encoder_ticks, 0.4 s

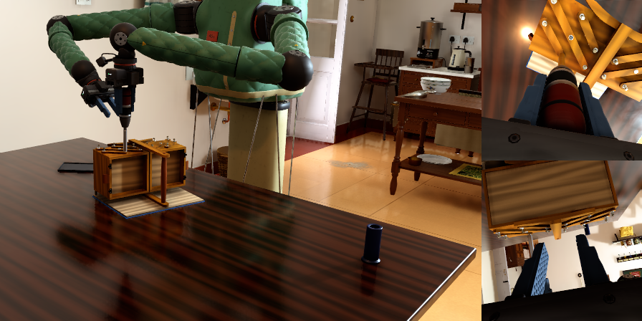R joints 79 53 -99 117 -71 27 139, 673 -46 238, 8 83 -56, -99 10 0, 33. L joints 75 40 -73 101 79 -98 149, 797 154 297, 0 0 -100, -100 0 0, 35. Torso joints 757. Camera 1955 1449 631, -78 -57 -27, -60 80 5
2948,2646,926,3383,1238,2353,3635,33,2899,2498,1215,3195,2951,928,3740,35,757

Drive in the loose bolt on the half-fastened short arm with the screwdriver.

2948,2646,926,3383,1238,2353,3635,33,2898,2498,1214,3195,2950,930,3740,25,757
